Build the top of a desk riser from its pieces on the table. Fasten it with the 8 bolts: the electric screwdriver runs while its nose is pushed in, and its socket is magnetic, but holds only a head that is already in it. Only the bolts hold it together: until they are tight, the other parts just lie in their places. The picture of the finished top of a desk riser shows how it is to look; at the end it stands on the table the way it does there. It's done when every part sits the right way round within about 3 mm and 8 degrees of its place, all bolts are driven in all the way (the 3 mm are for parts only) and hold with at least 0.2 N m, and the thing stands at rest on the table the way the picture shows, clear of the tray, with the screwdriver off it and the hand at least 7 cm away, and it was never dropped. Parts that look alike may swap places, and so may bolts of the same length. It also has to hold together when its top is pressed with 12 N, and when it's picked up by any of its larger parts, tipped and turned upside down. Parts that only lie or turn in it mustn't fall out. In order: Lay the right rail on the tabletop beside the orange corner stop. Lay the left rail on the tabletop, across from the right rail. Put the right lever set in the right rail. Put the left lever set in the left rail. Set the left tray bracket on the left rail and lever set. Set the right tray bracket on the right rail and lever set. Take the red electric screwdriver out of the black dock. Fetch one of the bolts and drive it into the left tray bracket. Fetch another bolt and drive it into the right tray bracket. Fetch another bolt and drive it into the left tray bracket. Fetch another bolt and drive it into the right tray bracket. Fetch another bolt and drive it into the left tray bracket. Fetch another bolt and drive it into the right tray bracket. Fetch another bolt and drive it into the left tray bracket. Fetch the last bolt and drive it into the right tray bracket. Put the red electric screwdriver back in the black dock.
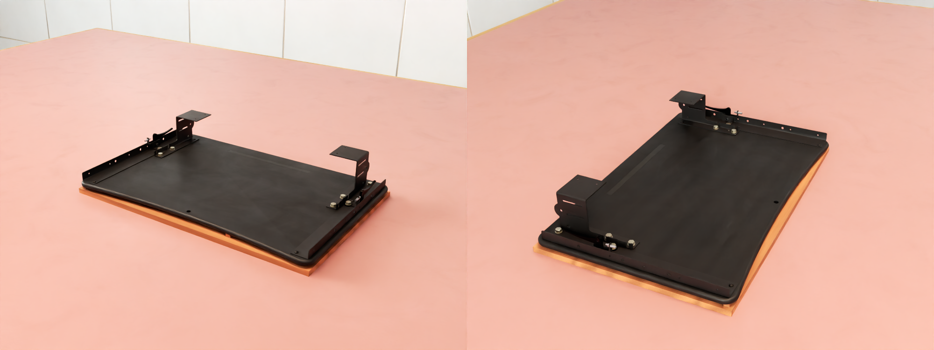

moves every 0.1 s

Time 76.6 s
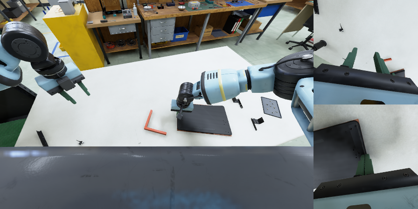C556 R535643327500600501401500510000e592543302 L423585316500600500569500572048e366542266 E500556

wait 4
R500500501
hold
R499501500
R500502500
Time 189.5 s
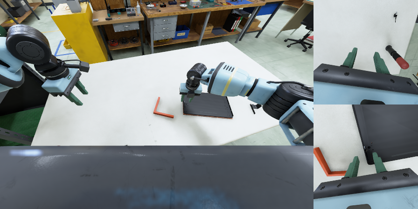C556 R547632348500600500599500490043e602562295 L424586317501600500500500400047e366542266 E500556

R501480500500500500505
R500485500
R500489500
R500495500
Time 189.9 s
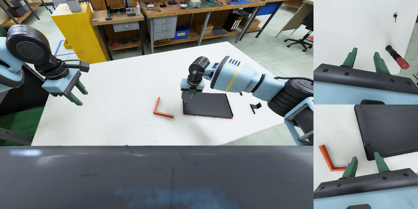C556 R547625348500600500599500490048e603559295 L424586317501600500500500400047e366542266 E500556

hold
R500500500
hold
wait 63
B492499500
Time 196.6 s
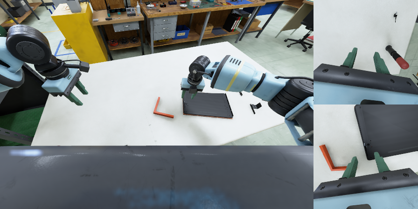C556 R547625348500600500599500489048e603558295 L424586317501600500500500400047e366542266 E500556

B477497500
B462495500
B453494499
B452494499
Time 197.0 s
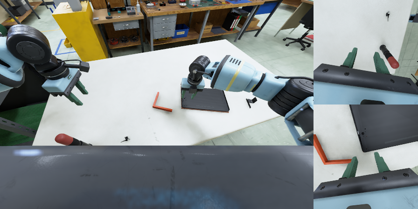C556 R547625348500600500599500490048e603558295 L424586317501600499500499400047e366542266 E500556

B460495499
B475497500
hold
hold
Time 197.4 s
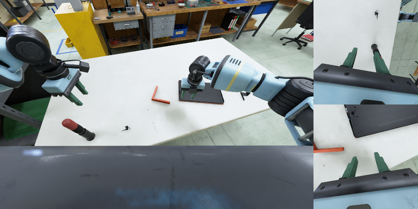C555 R547624348500600501599500490048e603559297 L424586317501600500500500400047e366542267 E500556

hold
hold
hold
hold
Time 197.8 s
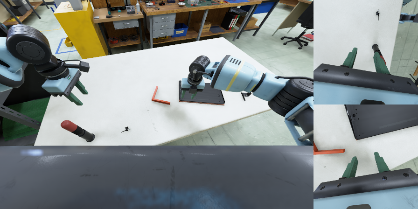C556 R547624348500600500599500489048e603558295 L424586317501600500500500400047e366542266 E500556

hold
hold
hold
hold
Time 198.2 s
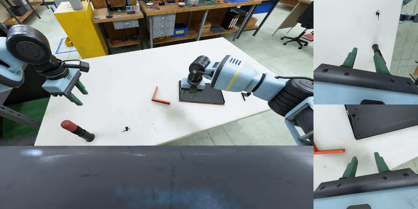C556 R547625348500600500599500489048e603558295 L424586317501600500500500400047e366542266 E500556

hold
hold
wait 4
R501499499 L501501500500501500504
R503496497 L503505499500504500500
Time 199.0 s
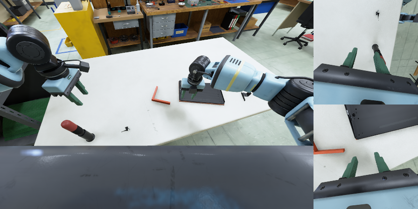C556 R547625348500600500599500490048e603558295 L424586317501600500500500400047e366542266 E500556

R506492494500500500505 L506511499500508500500
R511487489 L511518499500513500500
R516481484 L516526498500518500510
R521475480 L519531496500523500500
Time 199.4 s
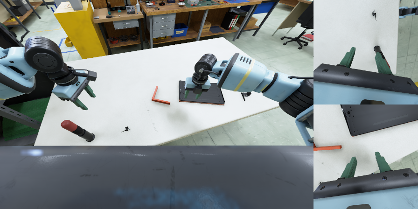C556 R552619343500600500599500489053e610556292 L429594316501600499480500402057e368545268 E500556

R523471477 L520534495500526500504
R524470476 L522535495501527500500
R524470477499500500503 L523535495501527500500
R523471476 L523535495500528499500e512513512
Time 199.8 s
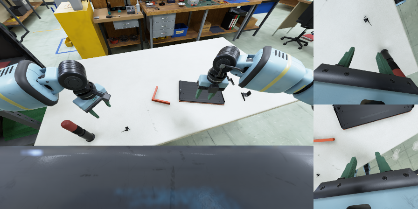C556 R563606333500600500599500489055e622550283 L438610314501600500442500418061e372552274 E500556

R522471476500500500503 L522535496500527498500
R523471476500500500500 L522535497501527498500
R523473476 L521535496501526498504
R520476480 L519531497500523499500
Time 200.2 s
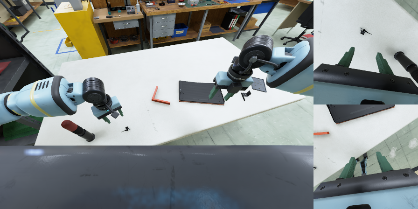C556 R573593322500600501599500489058e632544272 L448626312503600499414502449065e378559278 E500556

R516481485 L516525498500519499500
R511487491 L511517498500513499497
R506492494499500500504 L506509498500507499500
L503504499
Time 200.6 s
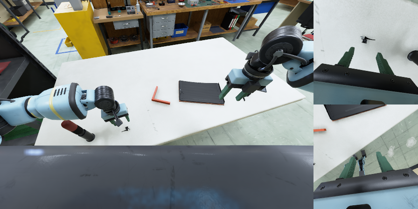C556 R578587317500600500599500490059e636542267 L453634311504600498405503468062e382564281 E500556

L501501500
R500500500500500500497
hold
hold
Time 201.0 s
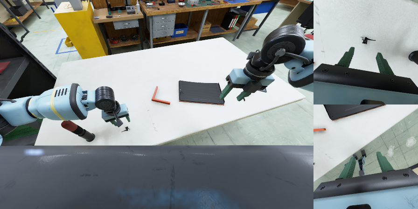C556 R578587317500600500599500490059e636542267 L454634311504600498405504468062e382564281 E500556

hold
hold
L500500500500501500500
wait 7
L500500500500500500497
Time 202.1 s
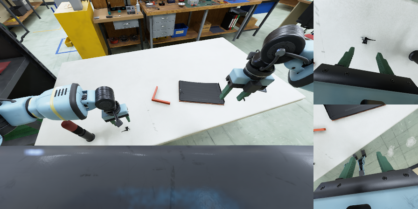C556 R578587317500600500599500490059e636542267 L454634311504600498405504469062e382564281 E500556

L500502500
L501504500500500500497
L502509499
L503514499501499500497
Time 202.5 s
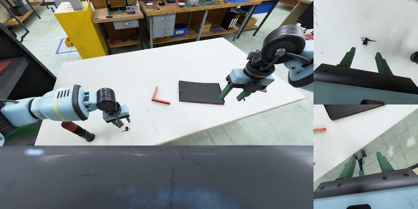C556 R578587317500600500599500490059e636542267 L454637311504600498405503469054e383565281 E500556

L504517498
L505517498500500500497
L504516499e506505504
L502515499500500500497
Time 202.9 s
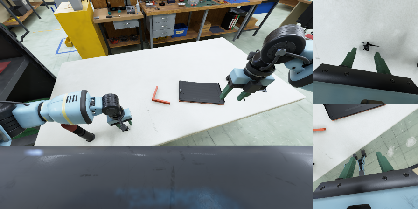C556 R578587317500600500599500490059e636542266 L456644310504600499405504468048e385568282 E500556

L501510500
L501507499500500500497
L500504499
L500503500500500500497
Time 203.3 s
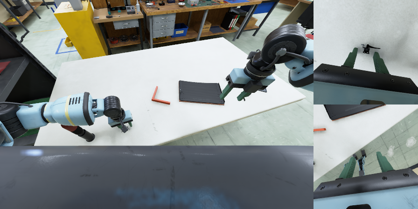C556 R578586317500600500599500490059e636542266 L456647310504600499405503468042e386569282 E500556

hold
L500500500500500500497
L500500500
L500500500501500500497
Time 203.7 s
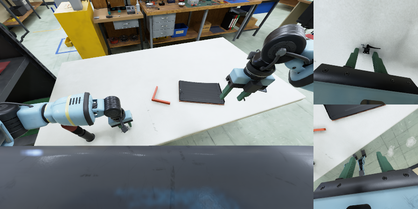C556 R578586317500600500599500490059e636542266 L456647310504600499405503468036e386570282 E500556

hold
L500500500500500500497
hold
L500500500500500500497
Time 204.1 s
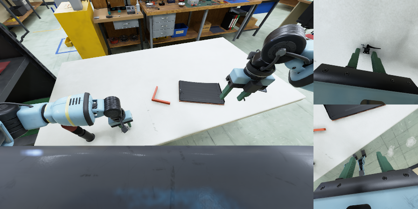C556 R578586317500600500599500490059e636542266 L456647310504600499405504468030e386570282 E500556

hold
L500500500500500500497
hold
L500500500500500500497
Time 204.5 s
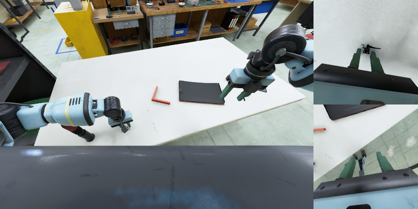C556 R578586317500600500599500490059e636542266 L456647310504600499405504468024e386570282 E500556

hold
L500500500500500500497
hold
L500500500500500500497
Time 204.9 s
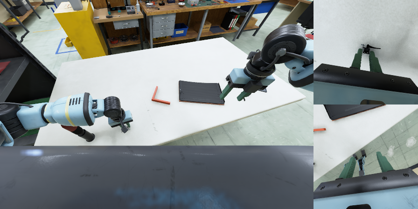C556 R578586317500600500599500490059e636542266 L456647310504600499405504468018e386570282 E500556

hold
L500500500500500500497
hold
L500500500500500500497
hold
L500500500500500500497
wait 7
L500499500
L500498500
L500495500
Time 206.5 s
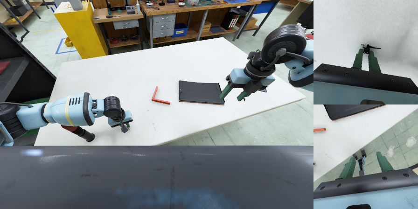C556 R578586317500600500599500490059e636542266 L456647310504600499405504468017e386569282 E500556

L500490500
L500483500
L499477500
L499472500
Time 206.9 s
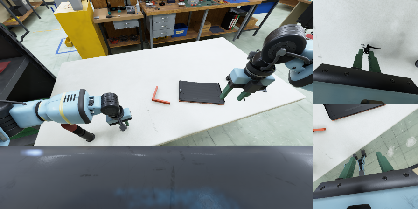C556 R578586317500600500599500490059e636542266 L456641310504600499405504468017e384566282 E500556

L500468500
L500468500
L500471501
L500479501
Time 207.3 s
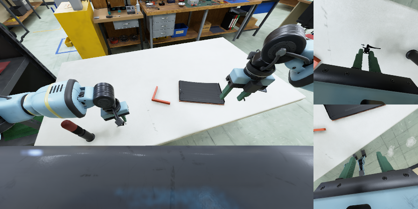C556 R578586317500600500599500490059e636542266 L456626310504600499405504468017e382561282 E500556

L500487500
L500493500
hold
hold
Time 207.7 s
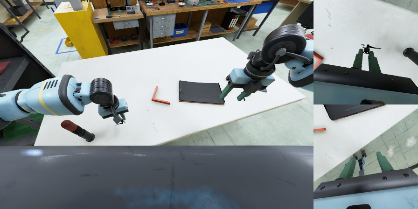C556 R578586317500600500599500490059e636542266 L456622310504600499405504468017e382559283 E500556

L500500500
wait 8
L501500500499499500500
R496500500500500501500 L504498500498497499500
R490499500500500504500 L507496500498495497500
R482498499500499507500 L513494501496490494500
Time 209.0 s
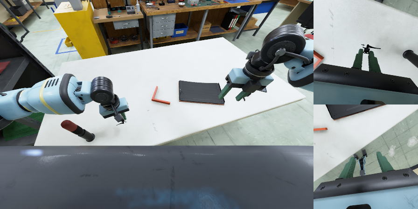C556 R576586317497600500599503490059e635542267 L457621310506600497407505464017e383559283 E500556

R475498499501498510503e498499504 L519492502494485492500
R468498499501498512500 L524489503492482490500e506500505
R464497499500498514497 L527486504491479489500
R462495500501498515500 L529483505491478488500
